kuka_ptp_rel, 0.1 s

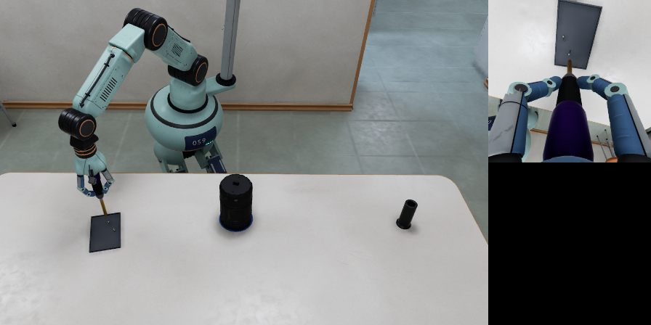R joints 59 34 83 11 58 67, 279 -483 152, 0 1 -100, -66 -75 -1, 22, tips 0 -20 146, 17 9 146, -15 8 145. Torso joints 205. Base. Camera 1317 -610 1109, -63 40 -66, 53 85 1

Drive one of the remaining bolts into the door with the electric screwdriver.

PTP_REL {A1 -0.03, A2 0.30, A3 0.22, A4 0.06, A5 -0.51, A6 -0.08}
GRIP(23.7)
